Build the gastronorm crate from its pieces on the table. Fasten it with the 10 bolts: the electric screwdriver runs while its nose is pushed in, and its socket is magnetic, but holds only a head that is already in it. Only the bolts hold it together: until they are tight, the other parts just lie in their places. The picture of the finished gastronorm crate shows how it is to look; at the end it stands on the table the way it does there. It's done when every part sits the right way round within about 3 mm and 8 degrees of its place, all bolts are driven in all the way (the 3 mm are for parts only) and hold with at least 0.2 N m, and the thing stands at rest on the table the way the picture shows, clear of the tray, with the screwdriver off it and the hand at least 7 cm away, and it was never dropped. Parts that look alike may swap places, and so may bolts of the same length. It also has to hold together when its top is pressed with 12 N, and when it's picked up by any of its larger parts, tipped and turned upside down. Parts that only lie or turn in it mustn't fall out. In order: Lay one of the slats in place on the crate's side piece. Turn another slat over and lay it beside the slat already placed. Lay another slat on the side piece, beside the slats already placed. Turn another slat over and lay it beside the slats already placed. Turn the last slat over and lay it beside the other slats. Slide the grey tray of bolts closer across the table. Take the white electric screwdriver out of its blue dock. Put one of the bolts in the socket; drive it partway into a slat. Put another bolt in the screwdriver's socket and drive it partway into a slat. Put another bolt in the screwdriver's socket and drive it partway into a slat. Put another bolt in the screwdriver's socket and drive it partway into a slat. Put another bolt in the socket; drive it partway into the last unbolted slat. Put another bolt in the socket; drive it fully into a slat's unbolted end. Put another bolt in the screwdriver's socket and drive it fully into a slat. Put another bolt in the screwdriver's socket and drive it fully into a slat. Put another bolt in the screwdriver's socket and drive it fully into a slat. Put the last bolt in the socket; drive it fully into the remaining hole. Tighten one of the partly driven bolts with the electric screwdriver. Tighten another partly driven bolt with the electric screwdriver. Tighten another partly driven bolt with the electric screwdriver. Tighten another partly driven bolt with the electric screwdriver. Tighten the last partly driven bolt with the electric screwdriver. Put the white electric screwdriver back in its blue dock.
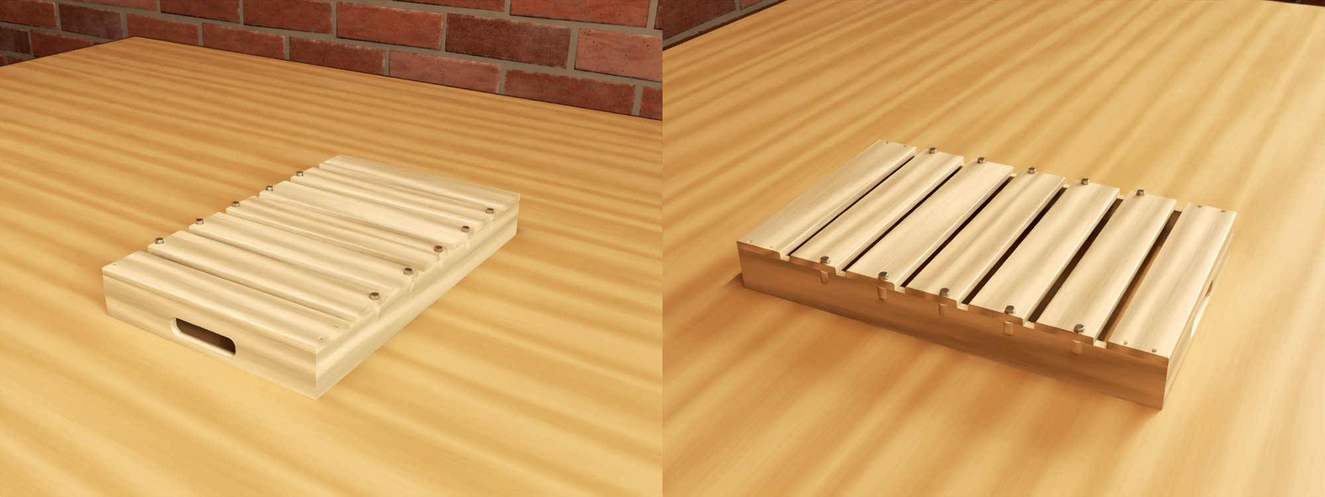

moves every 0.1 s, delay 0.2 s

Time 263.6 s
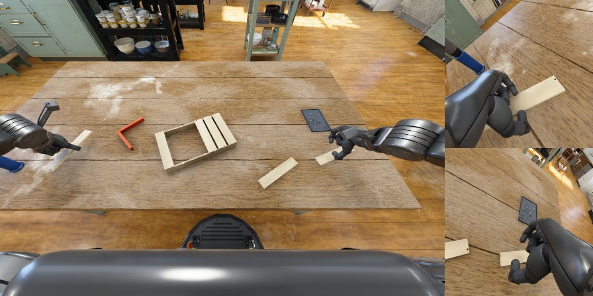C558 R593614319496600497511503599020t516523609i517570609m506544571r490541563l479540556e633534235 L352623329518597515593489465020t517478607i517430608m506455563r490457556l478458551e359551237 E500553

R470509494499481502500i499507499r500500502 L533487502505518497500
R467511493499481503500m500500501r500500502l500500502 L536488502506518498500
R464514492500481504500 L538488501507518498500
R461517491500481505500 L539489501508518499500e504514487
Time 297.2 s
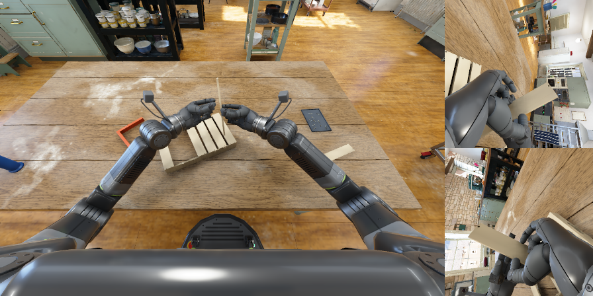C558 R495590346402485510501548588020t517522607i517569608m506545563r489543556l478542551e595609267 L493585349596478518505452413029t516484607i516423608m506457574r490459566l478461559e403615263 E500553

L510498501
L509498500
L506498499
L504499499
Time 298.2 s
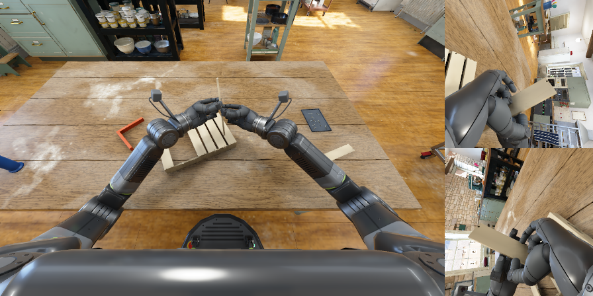C558 R495590346402485510501548588020t517522607i517569608m506545563r489543556l478542551e595609267 L498585350596478518505452413029t516484607i516423608m506457574r490459566l478461559e408617264 E500553

Lt501497500i501505500
Lt500505500i501505500
Lt500502499i500502499
Lt500497498i500503498m500500498r500500498l501500498
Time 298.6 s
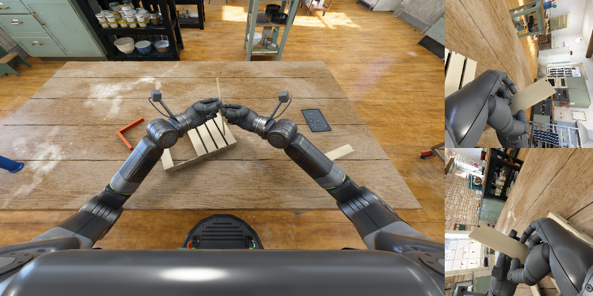C558 R495591346402485510501548588020t517523607i517569608m506545563r489543556l478542551e595609267 L498585350596478518505452413020t517478607i517428608m506457574r490459566l478461559e407617264 E500553

R500499499 Lt500493498i501506497m500500497r500500497
Lt500493499m500500497l501500497
Lt500493499i501509498m500500497r500500497
Rt499507497 Lt501492499m500500497r500500497l500500498
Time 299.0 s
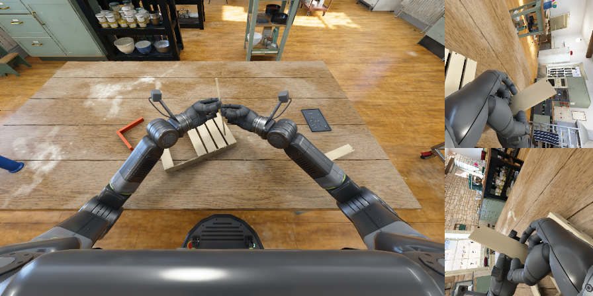C558 R495590346402485510501548588020t517523607i517570608m506545563r489543556l478542551e595609267 L498585350596478518505452413020t516478606i517430607m506457572r490459564l479461558e407617264 E500553

Lt501492498m500500497l500500498
Lm500500497r500500497l500500498
Lm500500497l500499498
Lm500500497r500499497l500499498
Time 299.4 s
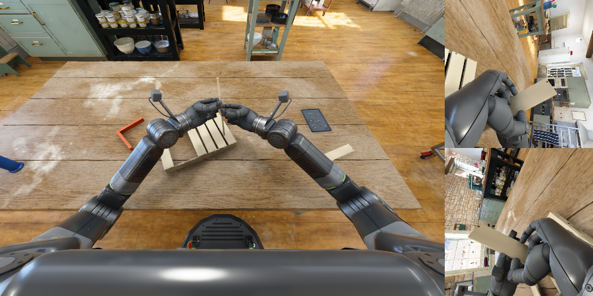C558 R495590346402485510501548588020t517523607i517570608m506545563r489543556l478542551e595609267 L497585350596478518505452413019t516478607i517431608m506457568r490460560l479460555e407617264 E500553

Rt499505498i501493497 Lm500500497l500499498
Rt500502499i501497499 Lr500499498l500499498
Rt500499500i500501500 Lm500499498r499499498
Rt500498500 Ll500499499
Rt499497500i499502500 Lr499499499
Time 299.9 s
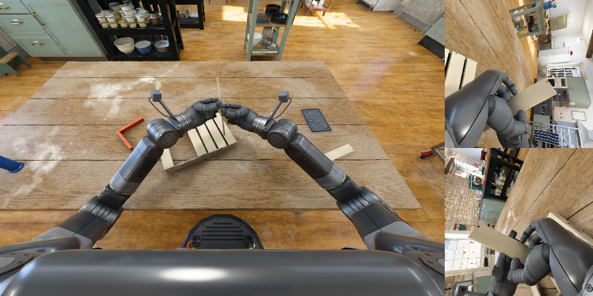C558 R495590346402485510501548588020t517523607i517570608m506545563r489543556l478542551e595609267 L497585350596478518506452413019t517477607i517431608m506456564r490459557l479459552e407617264 E500553

Rt499497500i499503500 Lm500499499r500499499
Rt499495501i499507500m500499502r500499501l500499501
Rt499496500i499507499m500499505r500498504
Rm500498507r500499504l501498505
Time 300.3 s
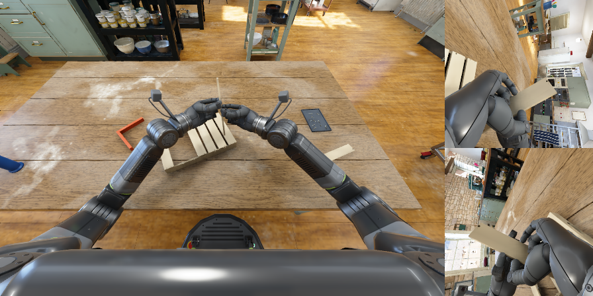C558 R495590346402485510501548588025t516519607i516573608m506545563r489543556l478542551e595609267 L497585350596478518505452413019t517477607i517431608m506455563r490458556l478458551e407617264 E500553

Ri500501500m500499507r500499507l501499503
R501499499m500500506l501499503
R505499500r500499505l501499504
R510498500m500501503r500500502
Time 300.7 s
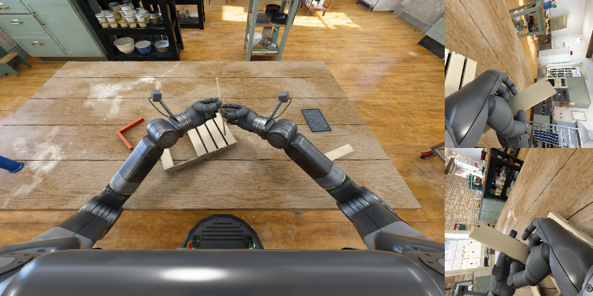C558 R495590346402485509501548588030t516516607i516578607m506543571r490541562l478540555e595609267 L498585350596478518505452413020t517477607i517431608m506455563r490457556l478458551e407617264 E500553

R518497501r500500502l500500504
R523497501m500500501l500500502e524482497
R522498501
R517498501
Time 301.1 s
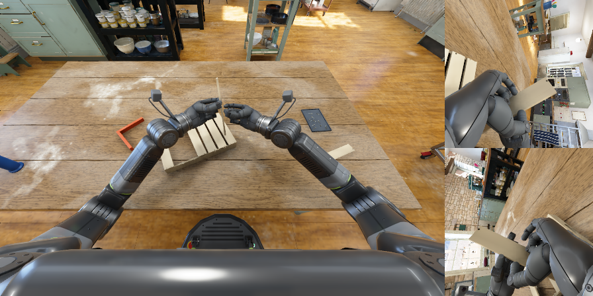C558 R500590347402485510502548588030t516516607i516578608m506544574r490540566l479539559e601605266 L498585350596478518505452413020t517477607i517431608m506455563r490457556l478458551e408617264 E500553

R509499500
hold
R499499499
hold
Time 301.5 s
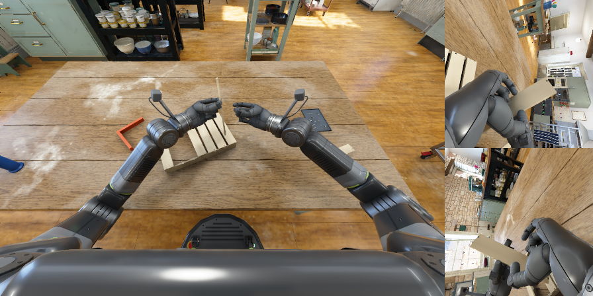C558 R506590347402485510501548588030t516516607i516578608m506544574r490540566l479539560e606601265 L497585350596478518505452413020t517477607i517431608m506455563r490457556l478458551e407617264 E500553

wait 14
Lt500493497
hold
hold
hold
hold
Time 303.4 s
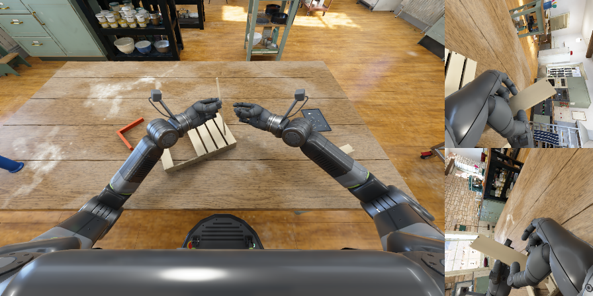C558 R506590347402485510501548588030t516516607i516578608m506544574r490540566l479539560e606601265 L497585350596478518505452413019t517477607i517431608m506455563r490457556l478458551e407617264 E500553

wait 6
R500499500
R503499501501500498500 L499499500501501501500
R508499503502499496500 L498500500502502503500
R516498506504497492500 L496501500504505507500
R525498508505496488500 L496503499506507509500
R532498509506496485500 L494503500508509511500
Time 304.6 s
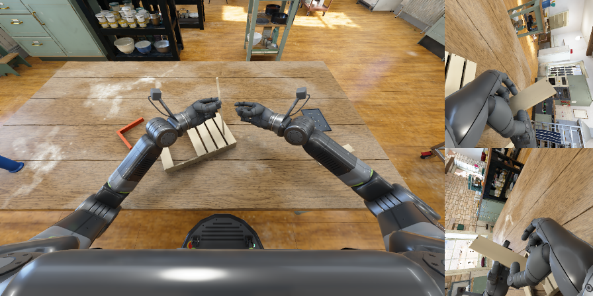C558 R509590348401491507502545589030t516516607i516578608m506544574r490540566l479539560e609596267 L497585349597482514505454411019t517477607i517431608m506455563r490457556l478458551e404614266 E500553

R535500506507495484500 L493504499509510512500
R538503502509494483500 L492503499509511513500
R540505499510494484500 L492504498510511513500
R541508495511495485500 L492504499510511512500
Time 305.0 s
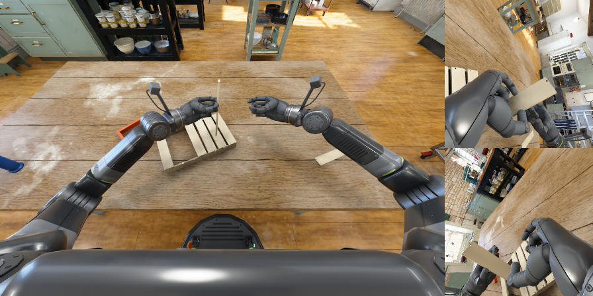C558 R523591351401512501505535593030t516516607i516578608m506544574r490540566l479539560e618584266 L495588349600497500499466406019t517477607i517431608m506455563r490457556l478458551e393602272 E500553

R540511491512495485500 L492503499511511511500
R540514489513496485500 L493502498511512511500
R540516488513496485500 L493502497511512510500
R541518486513497485500 L494503496512512510500t499493498
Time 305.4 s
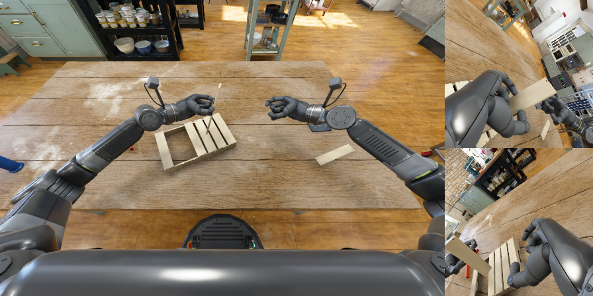C558 R540597348406533498505519598030t516516607i516578608m506544574r490540566l479539560e624579257 L491590348598514485488479403019t517477606i517431608m506455563r490457556l478458551e388594276 E500553

R542519483513497486500 L494503497512511510500
R543521481512497485500 L493503497512511510500
R544522480512497485500 L493504496512511510500
R544522480511497484500e510477474 L493505496513511510500
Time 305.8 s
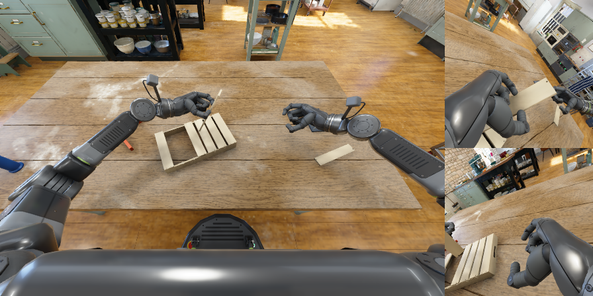C558 R558606342415552502503500600030t516516607i516578608m506544574r490540566l479539560e629574245 L489593347591531473474492404019t516477607i517431608m506455563r490457556l478458551e388592278 E500553

R544522481510497483500 L493505497513511509500t501493497
R543520484509497482500 L492505497512511509500
R541519486507496482500 L492506496512510509500
R537516488505496483500 L492506496512509509500
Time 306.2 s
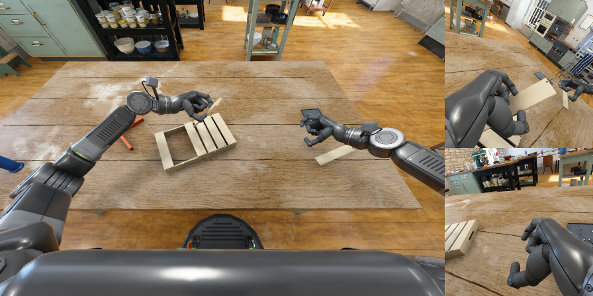C558 R577615335429570508498486599030t516516607i516578608m506544574r490540566l479539560e632564235 L486596346581548467460505408019t516477607i517431608m506455563r490457556l478458551e389592279 E500553

R533514489503496485500 L492506497511509508500
R532512490502495485500e502486497 L492506496510509508500
R534510492500494484500e501494496 L491508495511509509500
R536509493499493482500 L490510494512510510500
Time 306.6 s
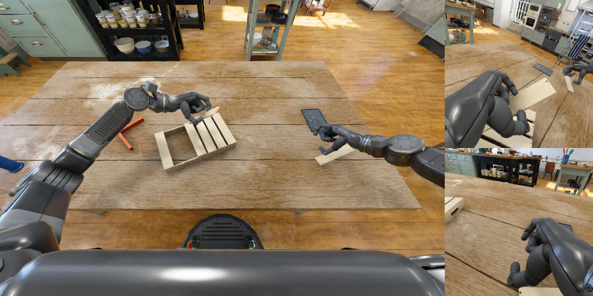C558 R592622331445583509488482598030t516516607i516578608m506544574r490540566l479539560e634557233 L482599344570562466447513416019t516477607i517431608m506455563r490457556l478458551e389590280 E500553

R535509495498492482500e501492505 L489511493513510510500
R533508497498491483500e500497506 L488511493513510509500
R530508499497491484500e499510504 L488512492512510509500e493495497
R525508500497492487500 L488512492512509509500
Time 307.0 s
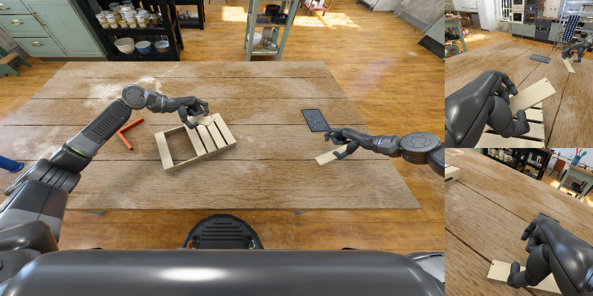C558 R608627328467594502474489596030t516516607i516578608m506544574r490540566l479539560e634555234 L477605342556577470434519427019t516477607i517431608m506455563r490457556l478458551e387589280 E500553

R521510501497493489500 L485514491512509510500
R514515499497495492500 L483518489512510510500
R507511500499498495500 L481519489512510511500
R502507499 L479521488512510511500
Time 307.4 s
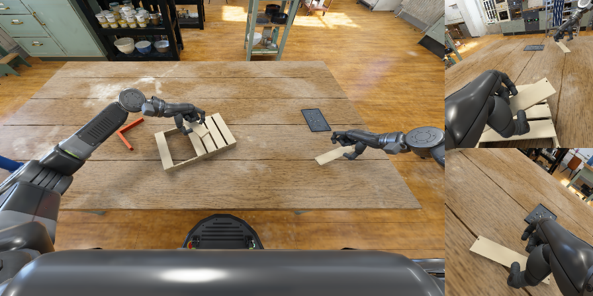C558 R617632328481598496464497593030t516516607i516578608m506544574r490540566l479539560e633564235 L472611339541588477422521440019t516477607i517431608m506455563r490457556l478458551e384587278 E500553

R500502499500500499500 L480523487511510510500
R499500499 L481523488509509508500
L485522491507507506500
L490518494505505504500
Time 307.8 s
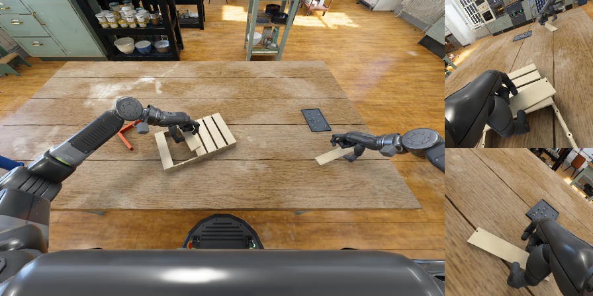C558 R618634328483598495463498593030t516516607i516578608m506544574r490540566l479539560e632565235 L463621334526596487413517455019t516477607i517431608m506455563r490457556l478458551e380587272 E500553

L494514496
L497508498501500501500
L498504499
hold
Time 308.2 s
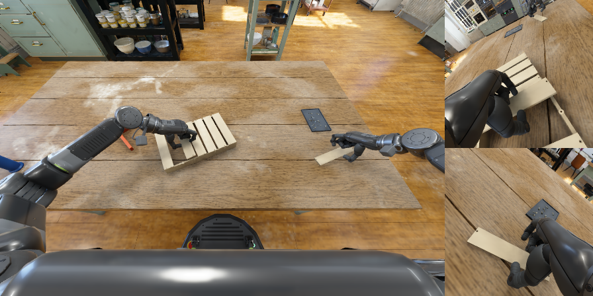C558 R618634328483598495463498593030t516516607i516578608m506544574r490540566l479539560e632565235 L460627333521597491410516459019t516477607i517431608m506455563r490457556l478458551e379588270 E500553

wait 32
Li502509496
hold
hold
hold
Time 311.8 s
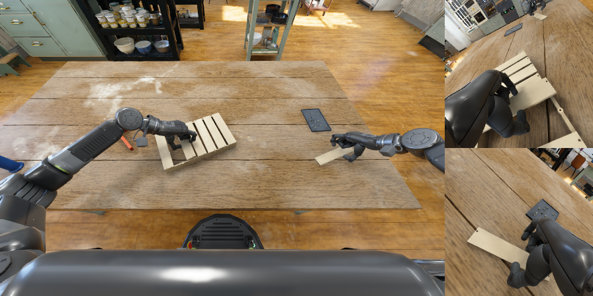C558 R618634328483598495463498593030t516516607i516578608m506544574r490540566l479539560e632565235 L460627333521597491410516459019t517477607i517431608m506455563r490457556l478458551e379588270 E500553

hold
hold
hold
hold
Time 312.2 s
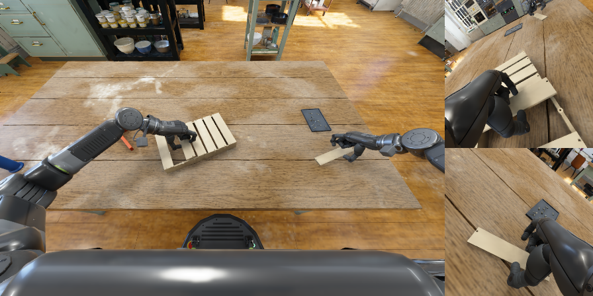C558 R618634328483598495463498593030t516516607i516578608m506544574r490540566l479539560e632565235 L460627333521597491410516459019t517477607i518431608m506455563r490457556l478458551e379588270 E500553

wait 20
L499501501
L498502502500501500500
L498505502500501499500
L498506502
L499507501
L499506500
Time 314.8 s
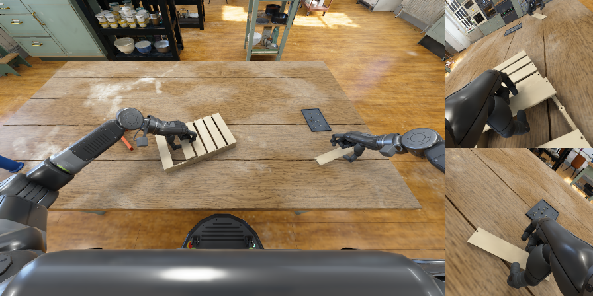C558 R618634328483598495463498593030t516516607i516578608m506544574r490540566l479539560e632565235 L460629334522597491410516460019t517477607i518431608m506455563r490457556l478458551e379589270 E500553

L499505499
hold
hold
L499500500t501495498i501506498
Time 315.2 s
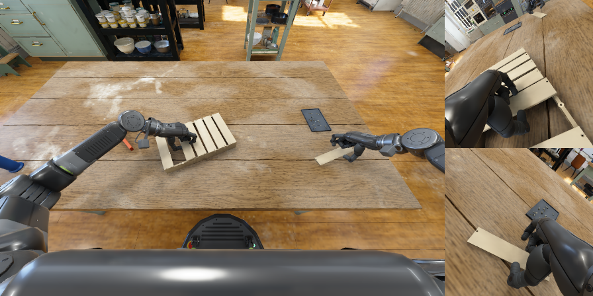C558 R618634328483598495463498593030t516516607i516578608m506544574r490540566l479539560e632565235 L460631334522597491410516460019t516477607i518431608m506455563r490457556l478458551e380589269 E500553

Lt500498499i500502499
Lt500501500i500499500
Lt499502500i500499500
Lt499503500i500498500
hold
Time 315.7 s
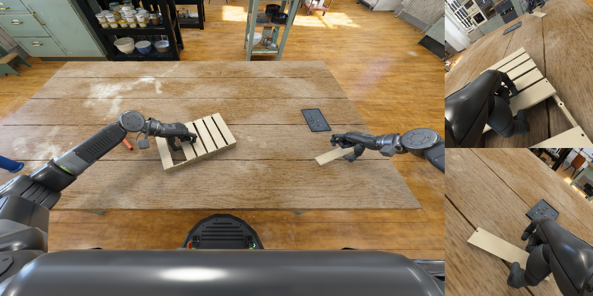C558 R618634328483598495463498593030t516516607i516578608m506544574r490540566l479539560e632565235 L459632334522597491410516460020t517477606i517430608m506455563r490457556l478458551e380589269 E500553

Lt500501500i499498500m500501505r500502505l500502504
Lm500502507r500503505l501503503
Lm500501508r500502508l500503506
Lm500500506r500501506l500501505
